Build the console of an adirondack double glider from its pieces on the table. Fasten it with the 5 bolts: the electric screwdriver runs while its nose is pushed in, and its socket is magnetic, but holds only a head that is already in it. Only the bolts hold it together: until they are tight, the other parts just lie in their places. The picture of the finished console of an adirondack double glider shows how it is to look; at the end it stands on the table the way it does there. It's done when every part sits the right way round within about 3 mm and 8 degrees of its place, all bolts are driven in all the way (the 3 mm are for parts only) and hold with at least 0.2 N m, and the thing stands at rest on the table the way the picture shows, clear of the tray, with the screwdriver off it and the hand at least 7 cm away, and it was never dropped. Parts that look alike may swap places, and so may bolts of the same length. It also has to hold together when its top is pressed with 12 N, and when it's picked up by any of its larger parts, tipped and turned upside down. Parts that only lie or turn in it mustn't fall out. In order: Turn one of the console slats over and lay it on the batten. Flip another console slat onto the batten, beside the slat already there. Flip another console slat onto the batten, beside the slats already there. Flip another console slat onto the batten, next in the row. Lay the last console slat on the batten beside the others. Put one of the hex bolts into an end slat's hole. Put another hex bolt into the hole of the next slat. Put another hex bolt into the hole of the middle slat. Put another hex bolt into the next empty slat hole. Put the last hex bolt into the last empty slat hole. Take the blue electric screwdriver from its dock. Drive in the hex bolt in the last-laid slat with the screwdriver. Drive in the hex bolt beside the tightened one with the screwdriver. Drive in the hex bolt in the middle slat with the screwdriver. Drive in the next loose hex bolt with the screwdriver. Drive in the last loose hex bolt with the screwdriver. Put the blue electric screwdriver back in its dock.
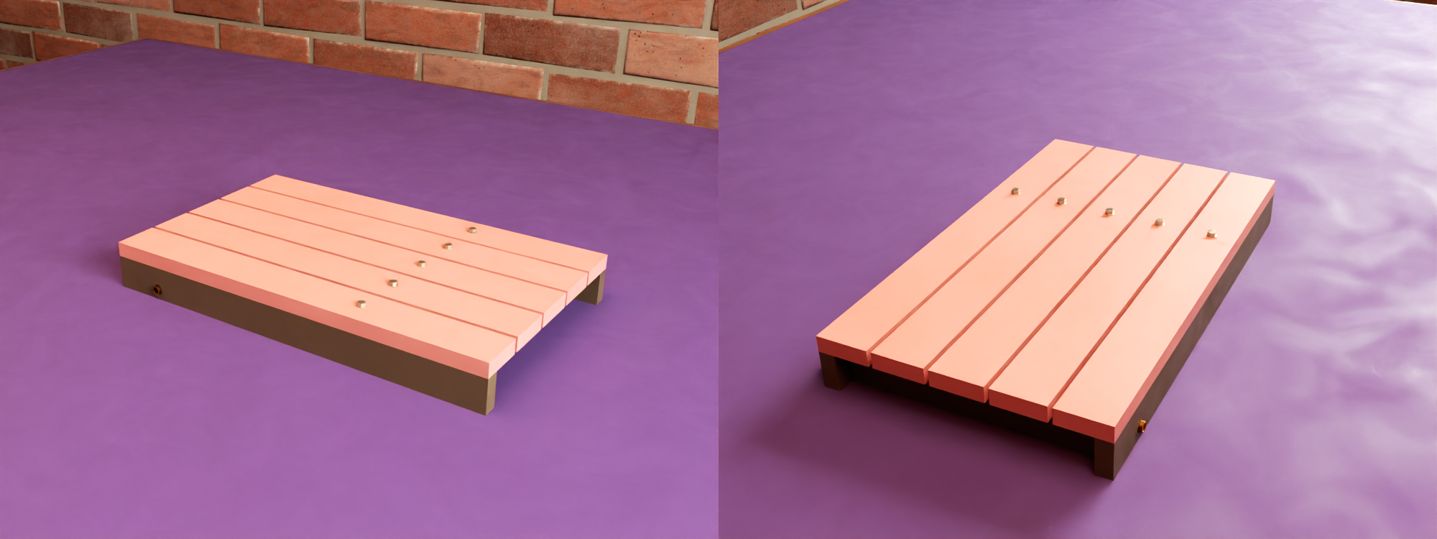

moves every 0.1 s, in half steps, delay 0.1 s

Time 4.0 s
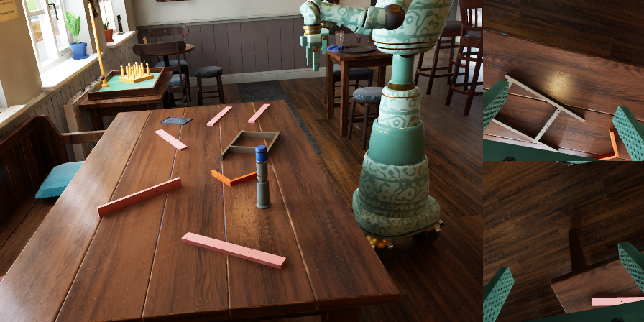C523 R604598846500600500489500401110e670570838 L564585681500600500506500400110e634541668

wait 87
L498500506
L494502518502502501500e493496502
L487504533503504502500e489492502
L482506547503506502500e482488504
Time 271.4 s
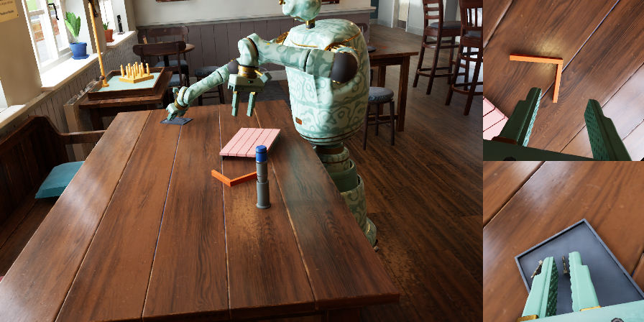C523 R392665804447567552569500572014e485603801 L492604597480598493414479453047e569564575

R502502501
R500504500
R501504498
R501504498
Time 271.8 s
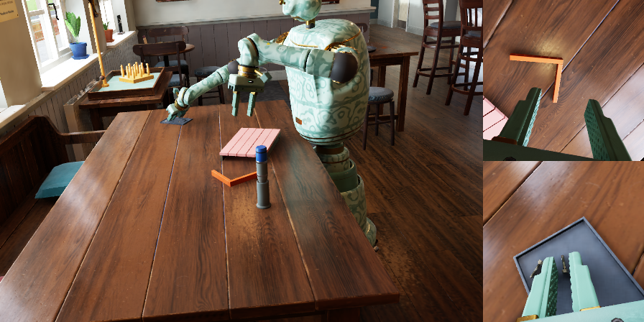C523 R392666804447567552570500572014e485604801 L492604597480598493414479453047e569564575

R502504501
R500500500
hold
hold
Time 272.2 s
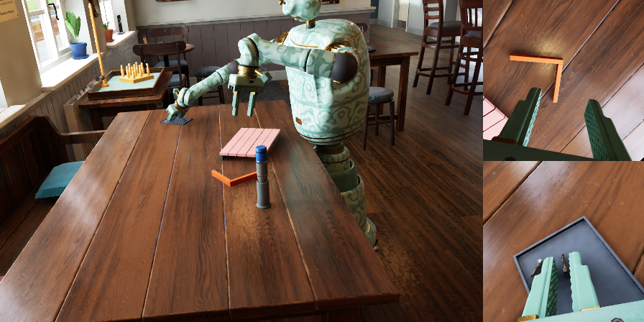C523 R393666803446567552570500572014e485604800 L492604597480598493414479453047e569564575

R502500501
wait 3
R500500500500500500486
hold
hold
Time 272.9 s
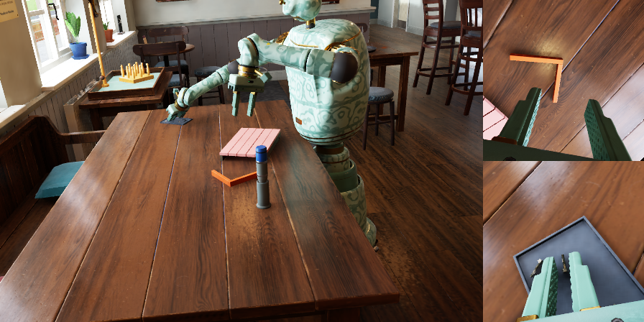C523 R393666804447567552570500572006e485604800 L492604597480598493414479453047e569564575

hold
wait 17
R502486501
R502464501
R514454485495500496500
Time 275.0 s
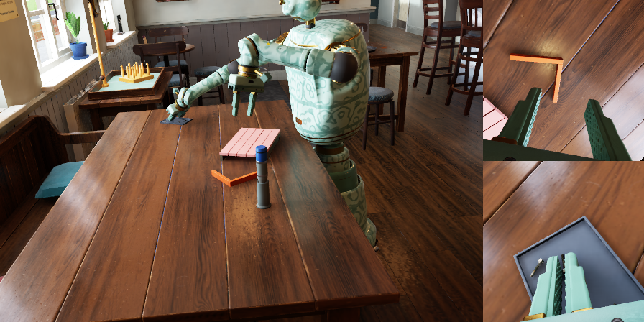C523 R393665803447567552570500572006e485604801 L492604597480598493414479453047e569564575

R537462461490500490500
R556476439486500485500
R567490428483500482500
R572496421482502481500
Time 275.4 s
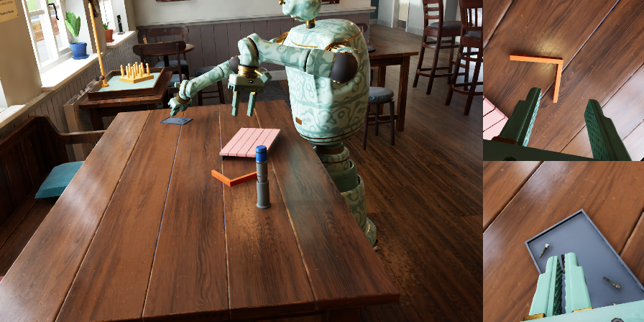C523 R399657796450573547569501572006e487600806 L492604597480598493414479453047e569564575

R574498418482502481500
R574498418482500481500
R576500420480500480500
R576500420480502480500e494494495
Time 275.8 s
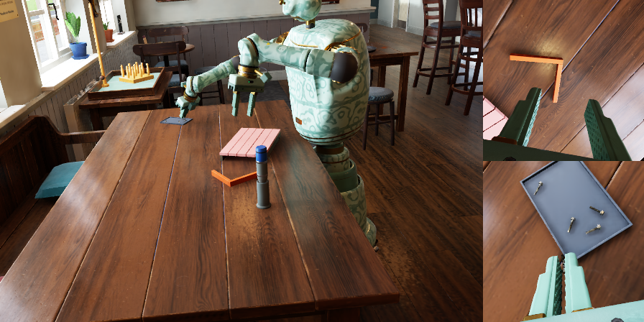C523 R414657779460584537569501572006e488600808 L492604597480598493414479453047e569564575

R576500417481502478500
R574498415481500478500
R576498417480500480500
R577498415480500480500
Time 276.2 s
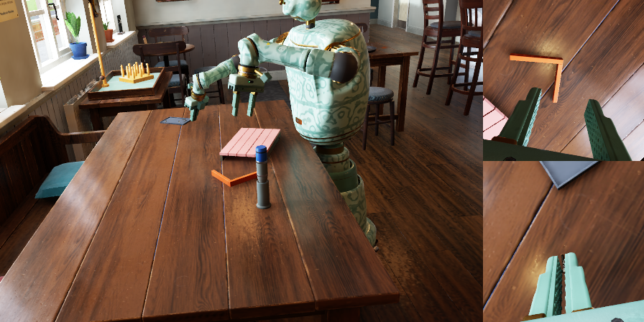C523 R430657762472593525570502571006e487599807 L492604597480598493414479453047e569564575

R575498414480500480500
R575496414480502480500
R576496417482502481500
R576496417482500481500
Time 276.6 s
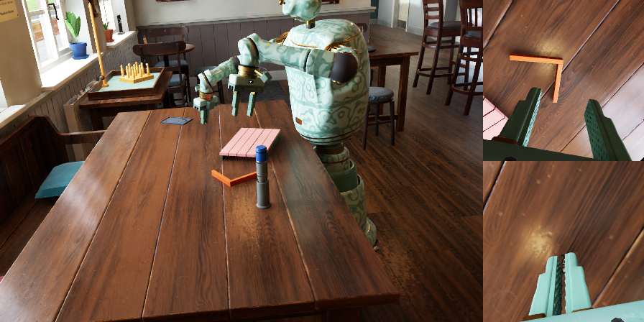C523 R445656745485598512570502571006e485600803 L492604597480598493414479453047e569564575

R577496415480500480500
R577494415481500478500
R576494417481500478500
R577494415480500480500
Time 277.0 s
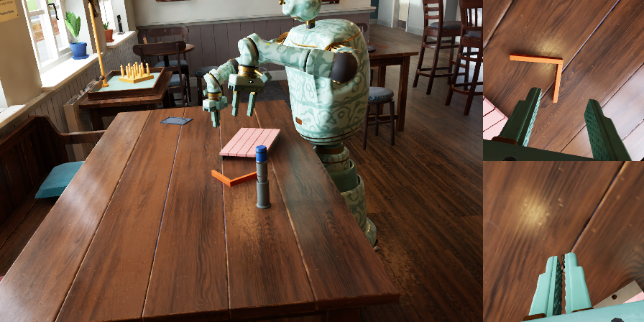C523 R461655727499600499571502571006e483602797 L492604597480598493414479453047e569564575

R577496418480502480500
R577494418480502480500
R576492417482500481500
R576490417482500481500
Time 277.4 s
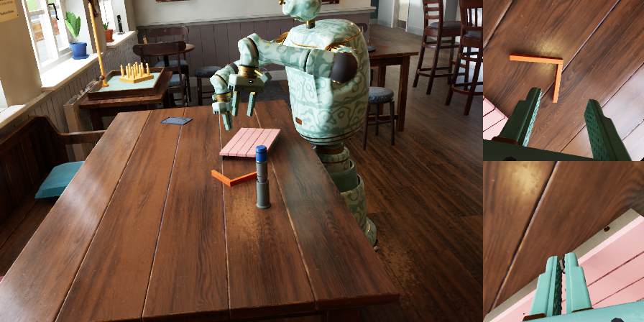C523 R477654710513598485572501570006e481606789 L492604597480598493414479453047e569564575

R577492418480500480500e508536453
R576492420479500482500
R573492420480500483500
R572490419482502481500
